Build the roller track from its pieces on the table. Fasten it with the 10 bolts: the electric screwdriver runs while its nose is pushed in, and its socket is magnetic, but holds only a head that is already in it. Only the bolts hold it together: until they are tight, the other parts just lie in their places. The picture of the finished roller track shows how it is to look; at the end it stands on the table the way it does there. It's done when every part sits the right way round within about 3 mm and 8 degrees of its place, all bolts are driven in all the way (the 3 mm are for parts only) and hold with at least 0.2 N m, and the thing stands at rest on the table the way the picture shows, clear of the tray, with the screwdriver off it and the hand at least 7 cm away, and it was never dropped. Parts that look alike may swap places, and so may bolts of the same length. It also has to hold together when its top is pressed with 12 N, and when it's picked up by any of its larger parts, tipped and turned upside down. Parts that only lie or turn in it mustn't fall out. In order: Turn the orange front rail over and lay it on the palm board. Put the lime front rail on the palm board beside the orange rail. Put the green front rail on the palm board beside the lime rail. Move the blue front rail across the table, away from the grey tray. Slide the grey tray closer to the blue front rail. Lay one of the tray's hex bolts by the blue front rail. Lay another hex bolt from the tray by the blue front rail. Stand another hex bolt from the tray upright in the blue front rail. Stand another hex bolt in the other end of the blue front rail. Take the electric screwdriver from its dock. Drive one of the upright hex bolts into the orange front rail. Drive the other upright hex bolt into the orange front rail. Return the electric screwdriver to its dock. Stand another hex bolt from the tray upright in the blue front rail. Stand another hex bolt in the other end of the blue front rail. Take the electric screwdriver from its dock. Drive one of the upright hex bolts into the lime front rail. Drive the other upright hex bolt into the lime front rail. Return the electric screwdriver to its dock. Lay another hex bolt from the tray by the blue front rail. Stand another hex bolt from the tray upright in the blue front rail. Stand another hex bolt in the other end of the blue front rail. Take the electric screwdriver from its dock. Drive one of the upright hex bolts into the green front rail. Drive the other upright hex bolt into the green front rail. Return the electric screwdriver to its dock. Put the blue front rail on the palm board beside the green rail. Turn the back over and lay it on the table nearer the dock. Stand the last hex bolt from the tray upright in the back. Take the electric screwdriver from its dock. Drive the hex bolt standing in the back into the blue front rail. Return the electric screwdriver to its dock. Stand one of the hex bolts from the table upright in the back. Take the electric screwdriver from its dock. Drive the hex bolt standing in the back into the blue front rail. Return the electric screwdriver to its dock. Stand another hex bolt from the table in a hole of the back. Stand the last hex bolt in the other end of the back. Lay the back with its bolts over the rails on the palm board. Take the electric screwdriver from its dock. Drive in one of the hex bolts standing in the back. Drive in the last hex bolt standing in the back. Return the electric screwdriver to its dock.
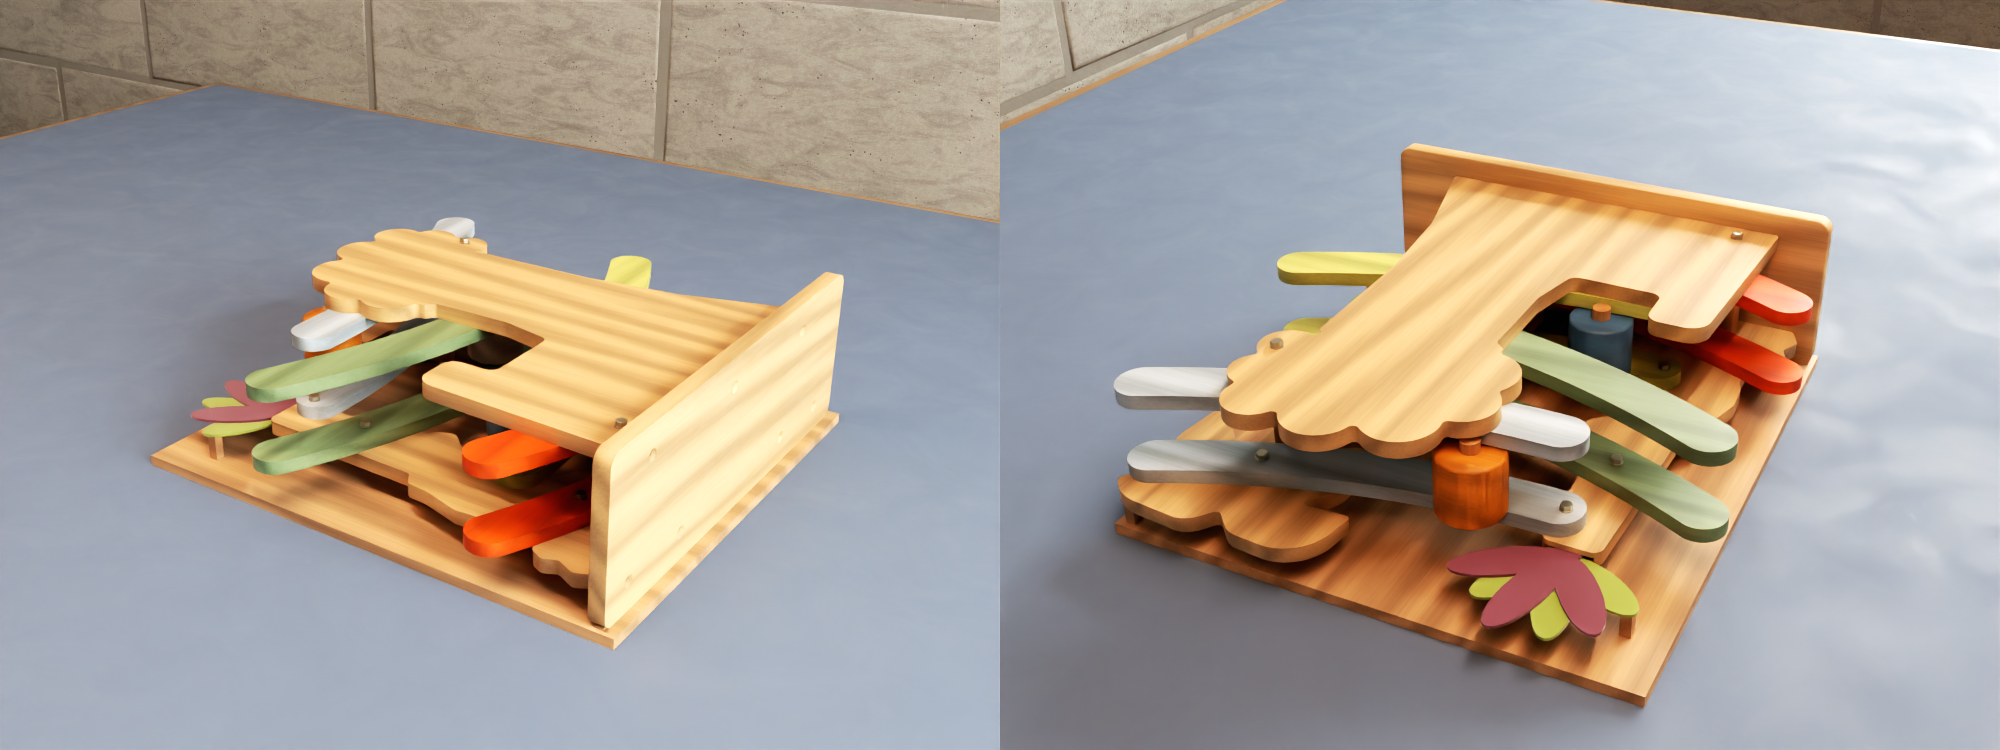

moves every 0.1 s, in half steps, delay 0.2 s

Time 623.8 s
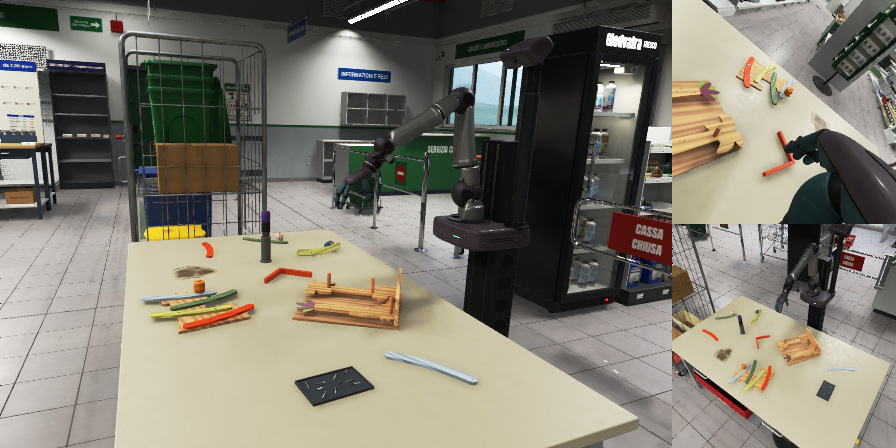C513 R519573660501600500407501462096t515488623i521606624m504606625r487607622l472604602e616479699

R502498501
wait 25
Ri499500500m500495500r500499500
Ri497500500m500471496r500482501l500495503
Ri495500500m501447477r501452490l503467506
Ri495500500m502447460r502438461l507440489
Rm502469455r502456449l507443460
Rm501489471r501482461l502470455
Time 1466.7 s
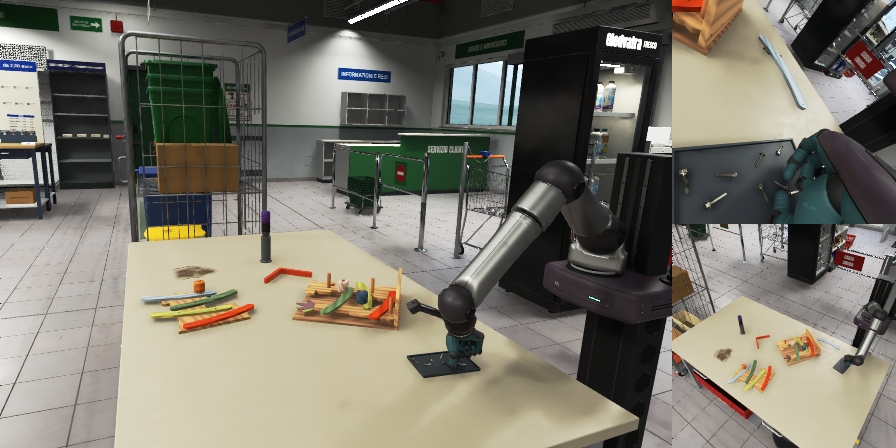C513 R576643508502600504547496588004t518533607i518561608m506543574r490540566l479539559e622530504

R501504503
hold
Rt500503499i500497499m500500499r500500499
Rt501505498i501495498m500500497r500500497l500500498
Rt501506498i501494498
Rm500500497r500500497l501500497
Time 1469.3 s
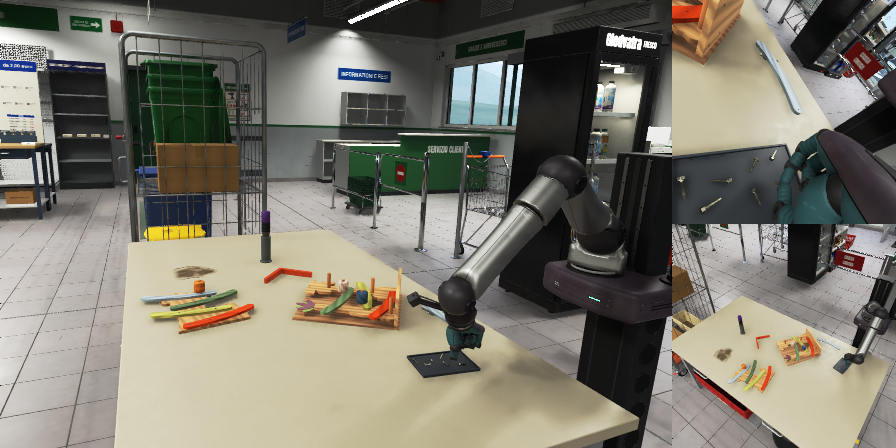C513 R576638507502600503547496588000t518540605i519553607m506545563r490543556l478542551e623527505

hold
hold
hold
hold
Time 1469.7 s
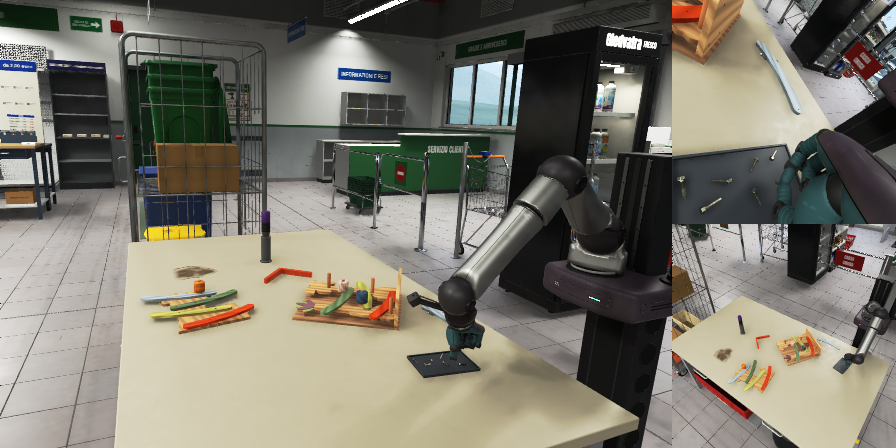C513 R576638507502600503547496588000t518541605i519553607m506545563r490543556l478542551e623527505

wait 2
R502496504497502501500t500505498i500496498
R503492507496504499500t500504498i500497498
R504488512491510499500
R504484519487518498500t501503498
R505480529482526498500r500500501
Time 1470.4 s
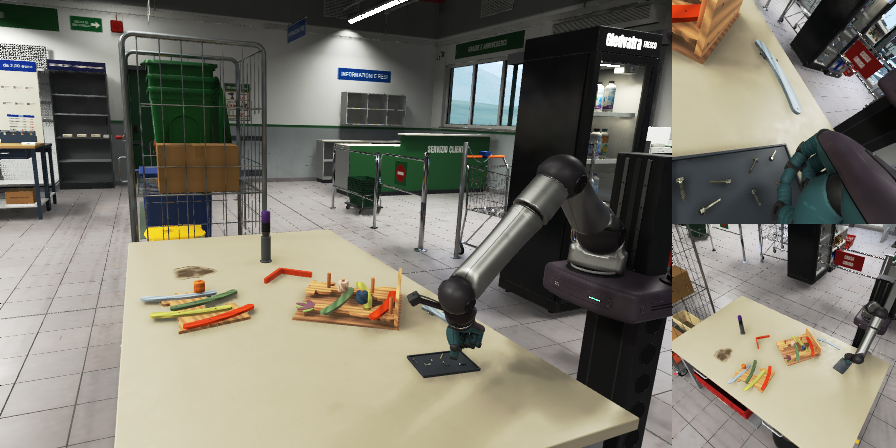C513 R576637508502600502549497587000t518541605i519553607m506545563r490543556l478542551e623525506

R506480542481534497500t501503499m500500501l500500501
R506484549479538496500i500498499r500499501
R509492556479540496500
R510498557479540496500m500500501
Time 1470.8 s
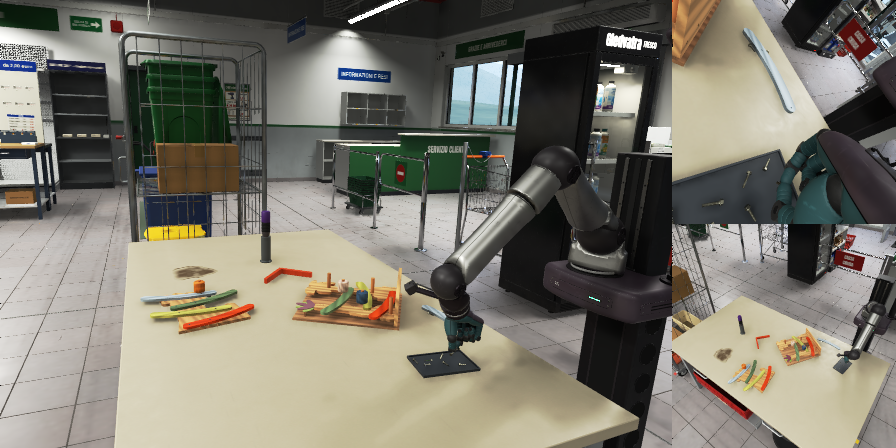C513 R577635513503600492562505578000t518541605i519553607m506545563r490543557l478542551e621520514

R509502559478542497500r500500501
R507506562478542497500
R505506565479542496500m500500501
R505506568479542496500e474490576
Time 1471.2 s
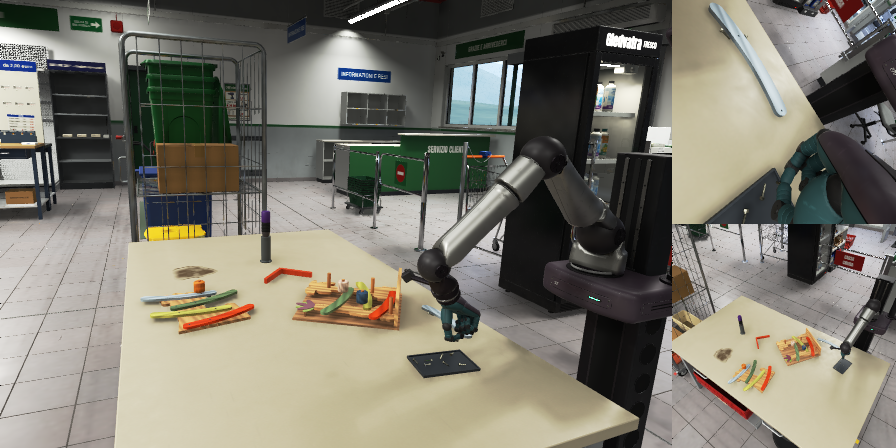C513 R578634521501598478579512560000t518541606i519554607m506545564r490542557l478542552e618516525

R505506568479542496500l501499501
R507506569479542496500
R507504569479542496500
R509502570481542497500
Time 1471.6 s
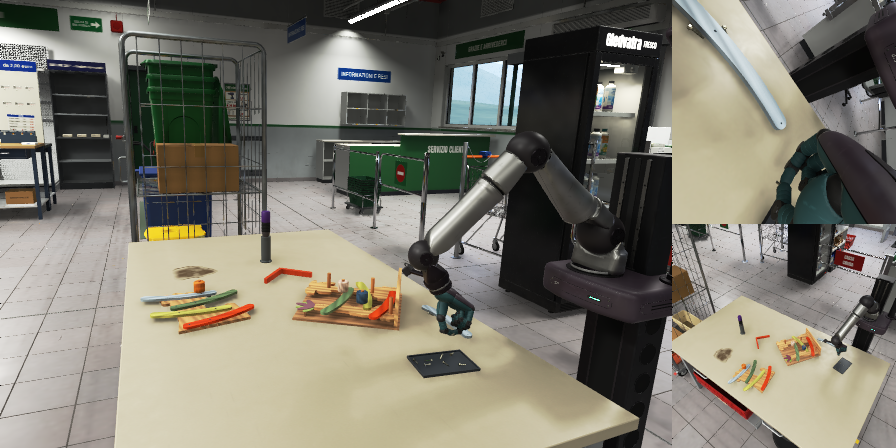C513 R579635531497595468591516539000t518541606i519554607m506545565r490542558l478541552e614515534

R507502569481542497500t500502498
R508502568481542497500
R505502568481542497500
R505498568481544497500
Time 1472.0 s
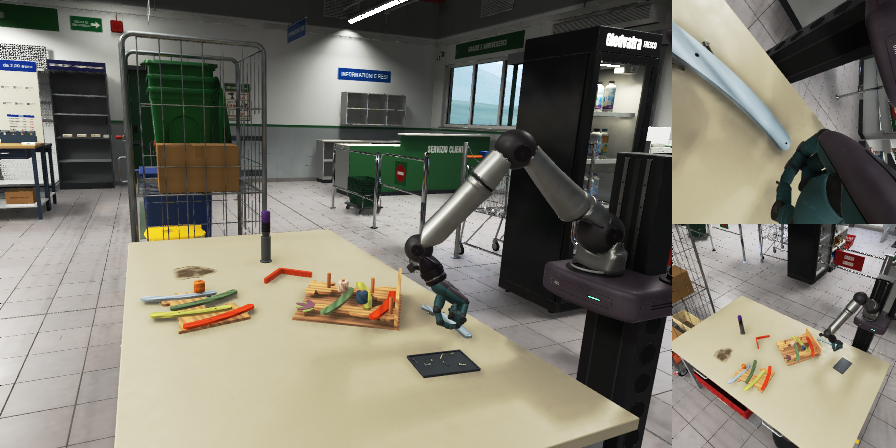C513 R580636544488590458598517510000t518541606i519554607m506545565r490542558l478541553e612514550

R505496568481544497500
R504492567482544498500
R502492566482542498500
R502490563481542500500
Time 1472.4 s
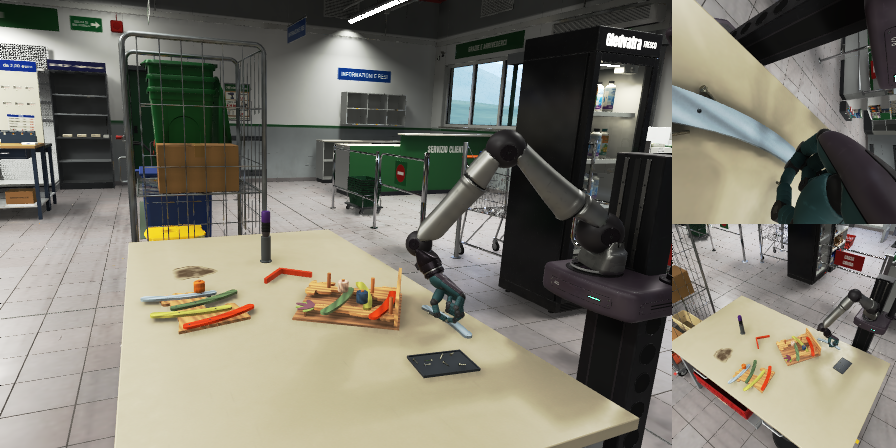C513 R580636555478585452597515482000t518541605i519553607m506545565r490542558l478541553e611515562

R503490562481544500500
R502488559483544501500
R501488556484544499500
R499490552484544499500
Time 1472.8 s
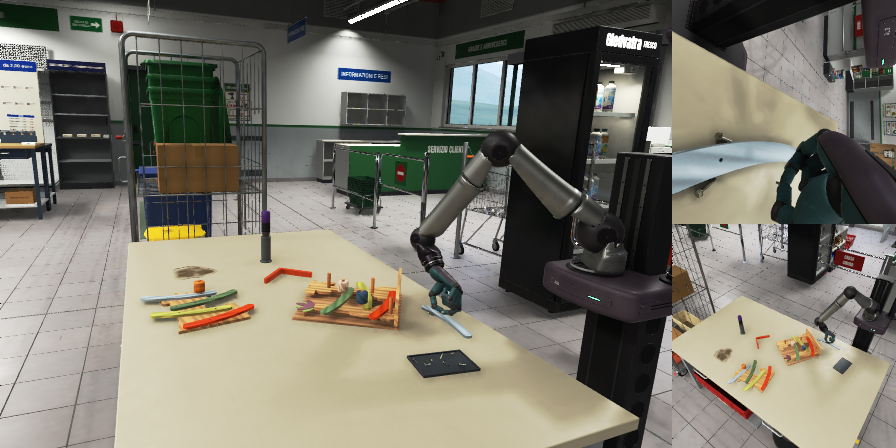C513 R580634566466580450589511456000t518541605i519553607m506545565r490542558l478541553e612516574

R500492548483544501500
R500500543486542503500
R500510536488536504500
R500518526489530502500
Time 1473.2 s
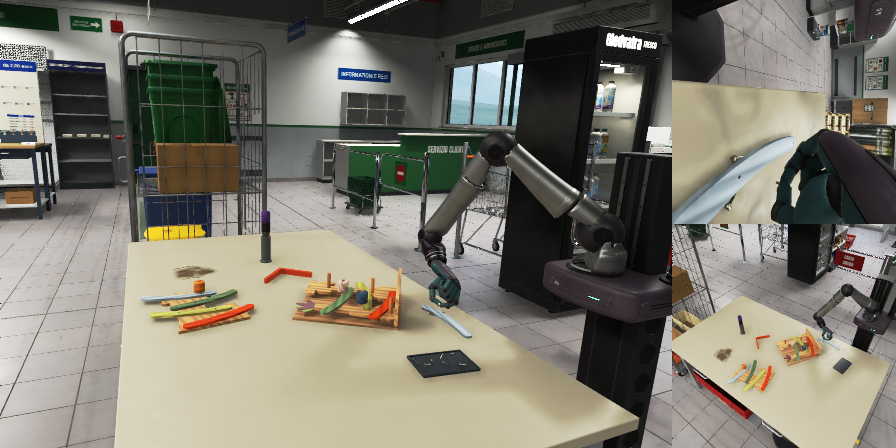C513 R579632575453575453575505434000t518541605i519553607m506545565r490542558l478541553e615516583

R501522517492522502500
R502520511496514499500
R504516505
R503510499
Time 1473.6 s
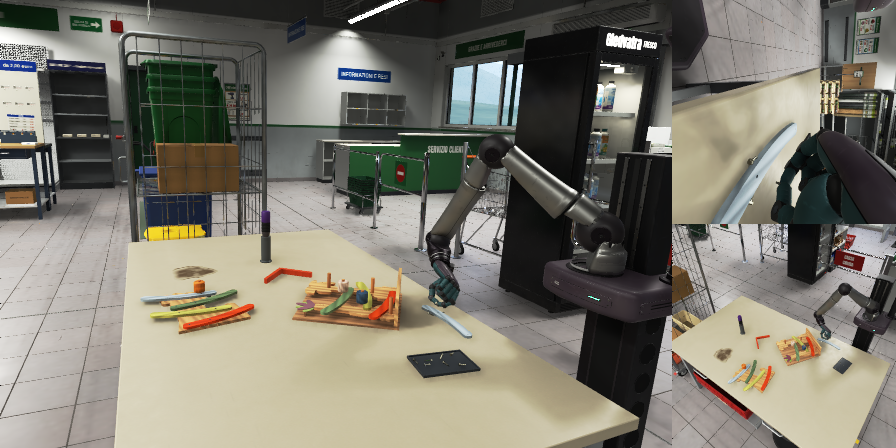C513 R578635580445572458562502422000t518541605i519553607m506545565r490542558l478541553e615520589

hold
hold
R503500499t499502499
hold
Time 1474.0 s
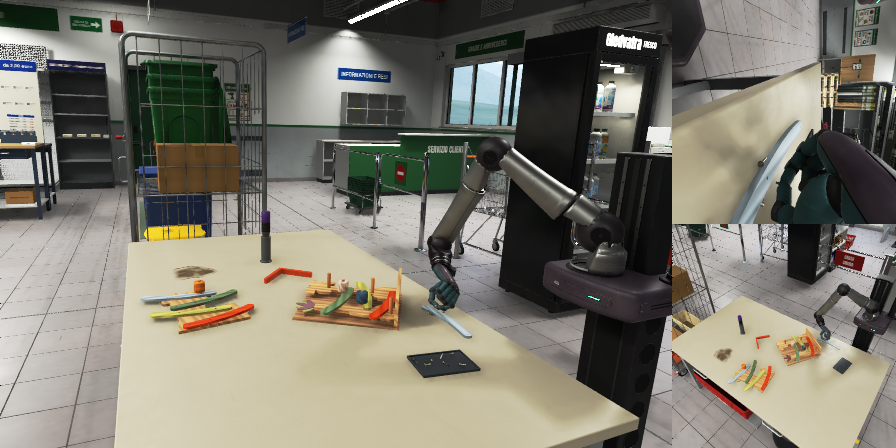C513 R578637580444572459561501420000t518541605i519553607m506545565r490542558l478541553e615521589

hold
hold
Ri501497499
hold
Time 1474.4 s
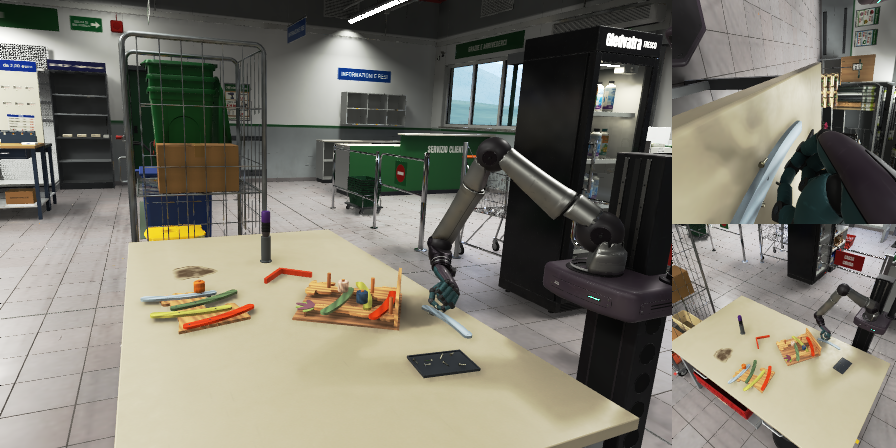C513 R579637580444572459561501421000t517541605i519553607m506545565r490542558l478541553e615521589

hold
Rt501503499i500497498
R503498499498500503500
R504500501496500507500
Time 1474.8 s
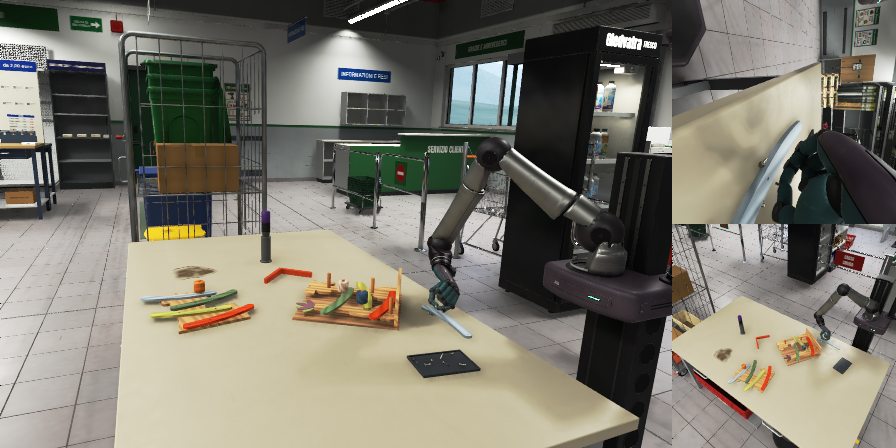C513 R579637580444572459561501421000t517541605i520553608m506545565r490542558l478541553e615521589

R506500502492500512500
R505502503489500517500
R507502504487500520500
R507504504483500522500
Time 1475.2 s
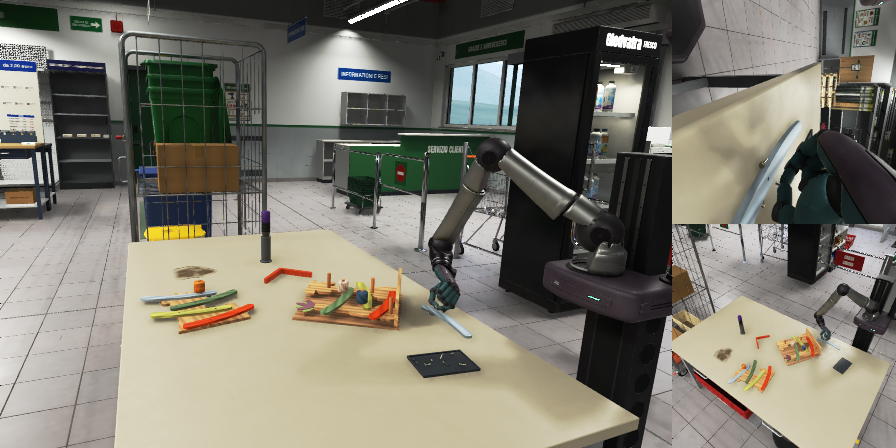C513 R579637580441568456561502420000t518541606i519553607m506545565r490542558l478541553e615522592

R507504504483500522500
R508504505483500522500
R507502504487500520500
R506500502490500515500
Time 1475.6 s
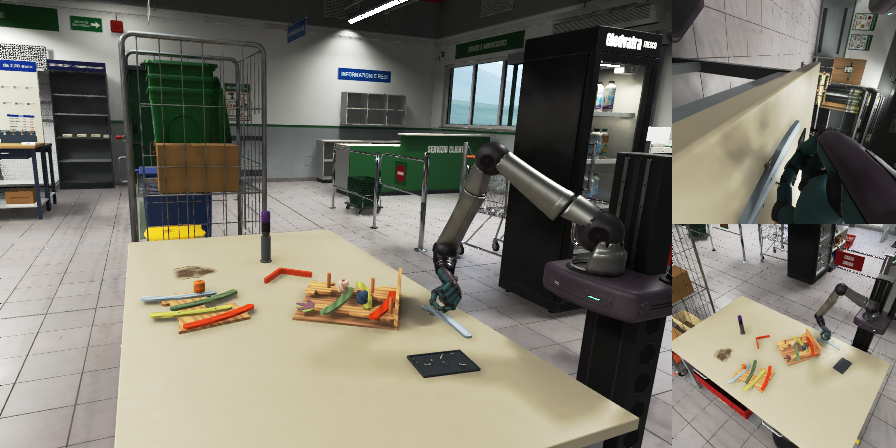C513 R579638581433556451560502420000t518541606i519553607m506545565r490542558l478541553e617526599

R504500501493500510500
hold
R503498499
hold
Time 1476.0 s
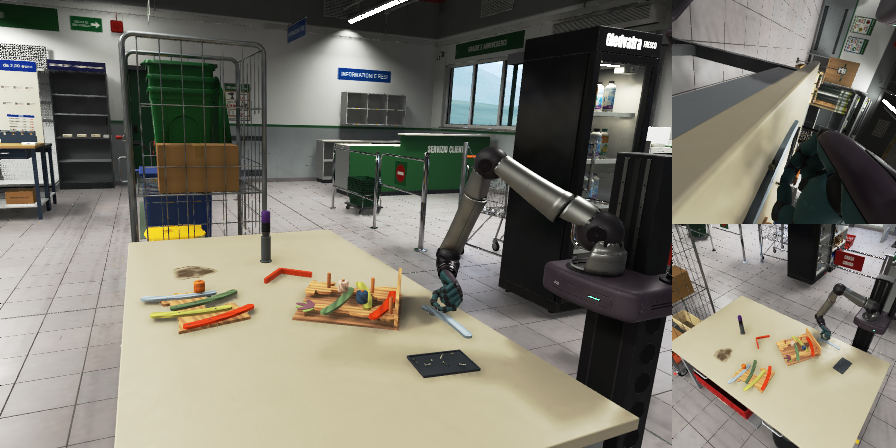C513 R580638581429547448560502420000t518541606i519553607m506545565r490542558l478541553e618529603

hold
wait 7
R503502499
R503504499499500497500
R502506501
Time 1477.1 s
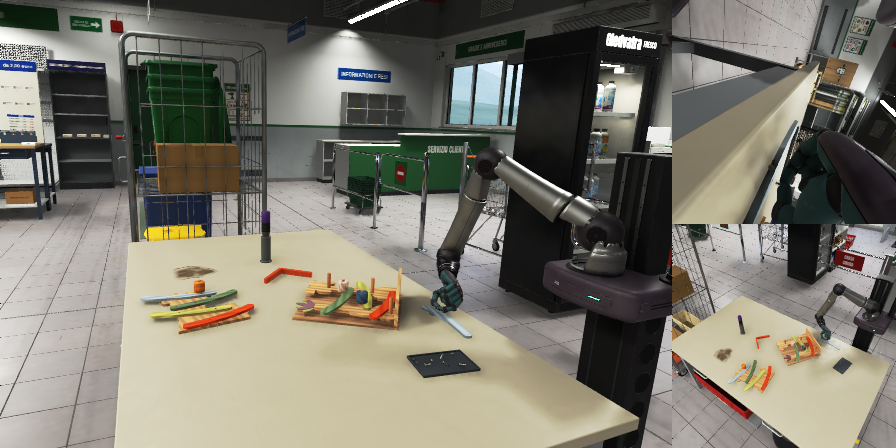C513 R580638581429546448560502420000t518541606i519553607m506545565r490542558l478541553e618529603

R500504500
hold
R501502496
hold
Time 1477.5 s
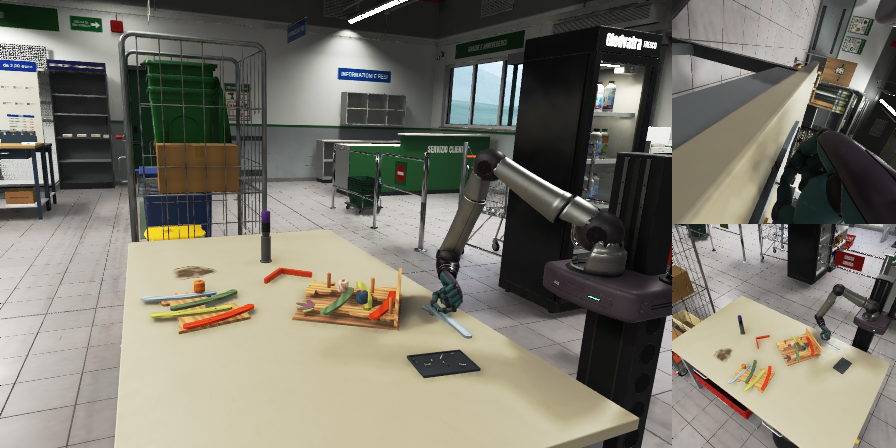C513 R580639582429547447560501420000t518541606i519553607m506545565r490542558l478541553e617529603

hold
R501500498499500502500
R499500497497500505500
R501500498495500508500
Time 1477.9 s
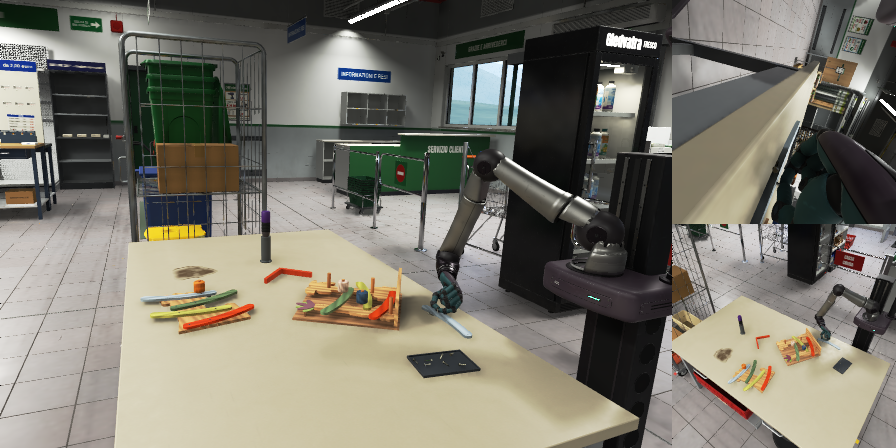C513 R580639581429547447560501420000t518541606i519553607m506545565r490542558l478541553e617530603

R503502499492500512500
R503502499491500513500
R503500499491500513500
R504500498492500512500
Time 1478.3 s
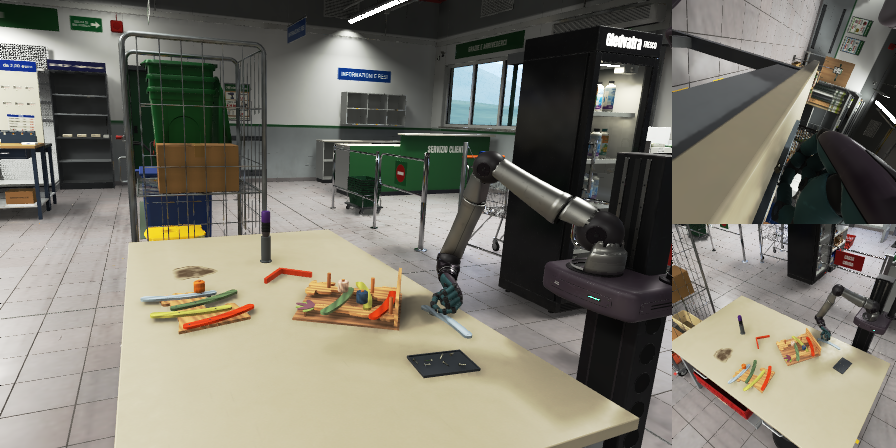C513 R579639581427541446560502420000t518541606i519553607m506545565r490542558l478541553e618532606

R506500499495500508500
R506500499
R506500499
hold
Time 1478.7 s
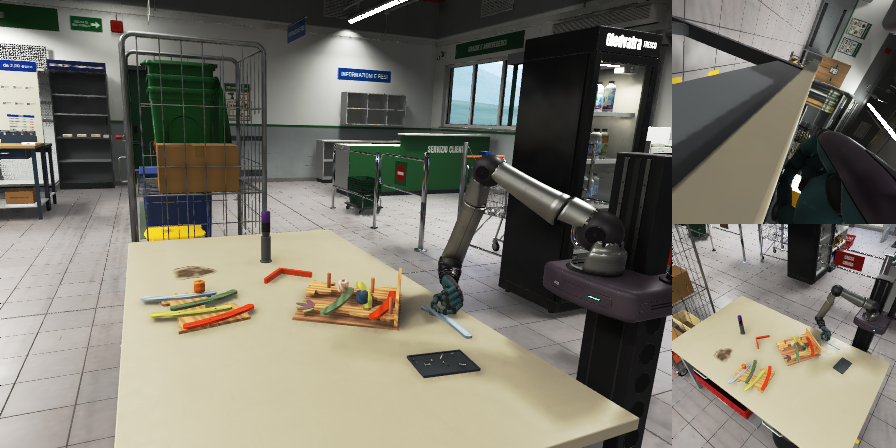C513 R580639581425535444560502420000t518541606i519553607m506545565r490542558l478541553e618534608

hold
hold
hold
hold
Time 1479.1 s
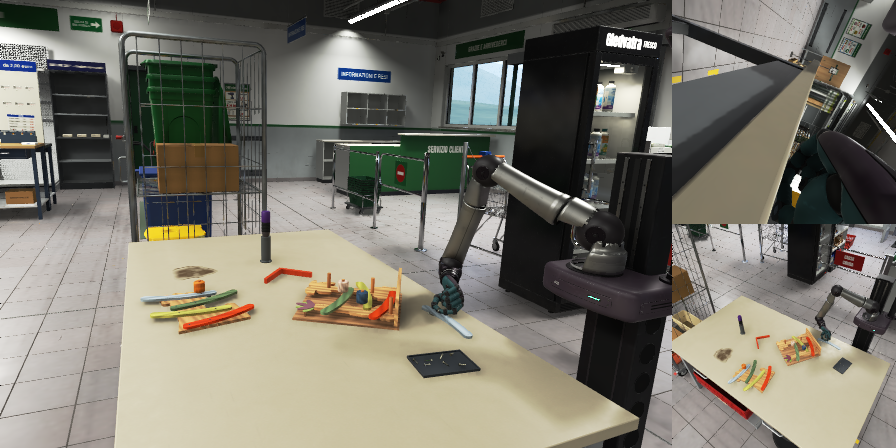C513 R580639581425535444560502420000t518541606i519553607m506545565r490542558l478541553e618534608

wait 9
Rt500501499i500499499
Rt500499500i500501500
Rt500498500i500502500
hold
Rt500499500
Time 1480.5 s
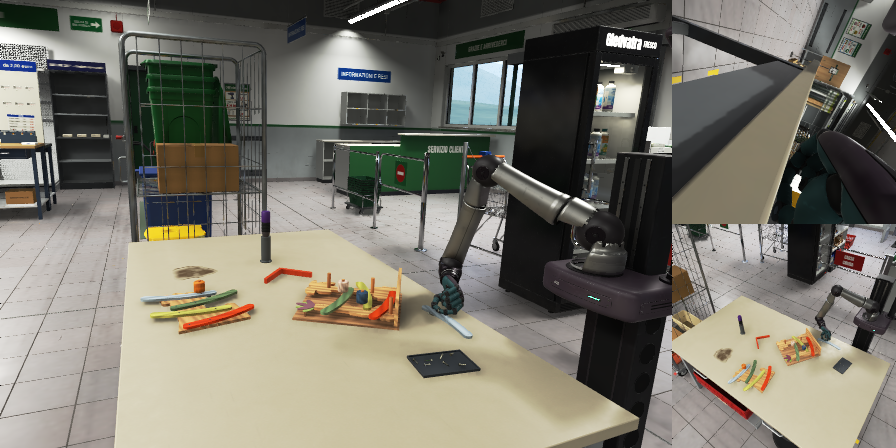C513 R580639581425535444560502420000t518540606i519554607m506545565r490542558l478541553e618534608

R501498498t500498500i499502500
hold
Rt500499500i499502500
Ri500501500
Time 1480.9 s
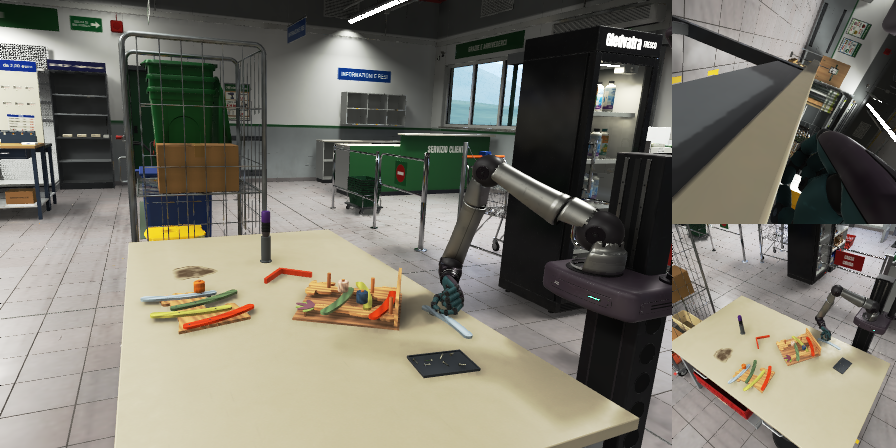C513 R580639581425535444560502420000t518538606i519556607m506545565r490542558l478541553e618534608

Rt500497500i500504500m500499503r500499502l500500502
Rt500496500m500499505r500498503
Rm500501504r500499503l501498503
Rt500498501m500500506l501498503
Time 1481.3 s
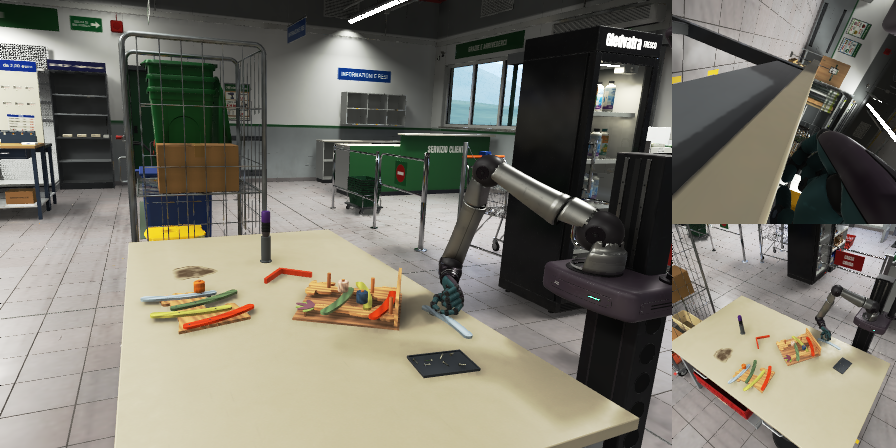C513 R580639581425535444560502420001t518536606i519560607m506544568r490541560l478540554e618534608

Rr500500502l501499503
R503496499m500500502r500500502
R504492501m500500502r500500502l500500502
R505482503503500495500r500500502
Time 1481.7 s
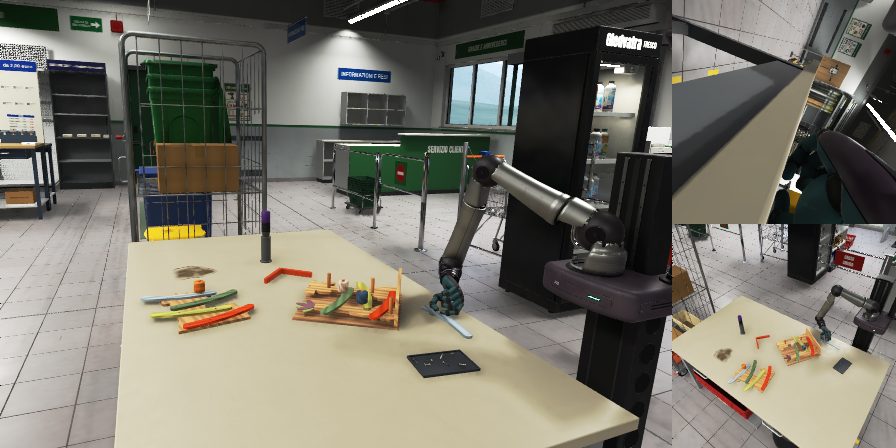C513 R580639581425535444560502420004t518534607i519561608m506544573r490541563l479539557e618534608

R508472505508500488500t500499500r500500502l500500502
R508464505515500481500
R511460502519500474500r500499501
R508464503519500474500r500499501
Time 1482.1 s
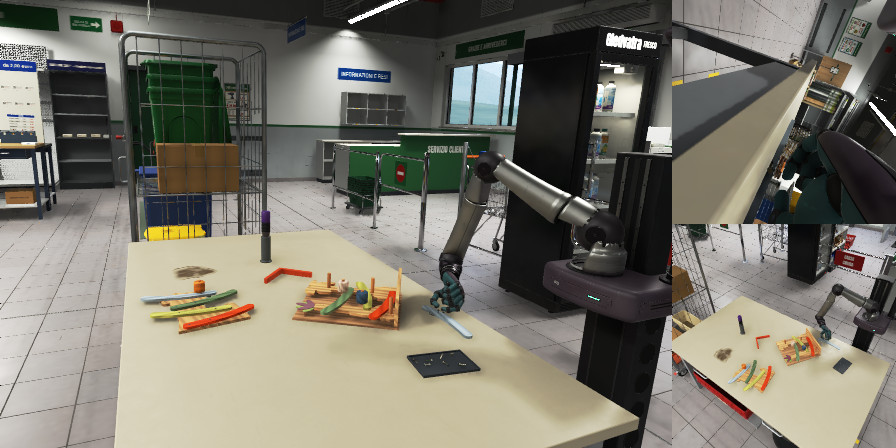C513 R581636582427541446560502420004t518533607i519561608m506544574r490541565l479539560e619529605

R506470502516500479500
R503482502
R503490499
R503496499501500498500
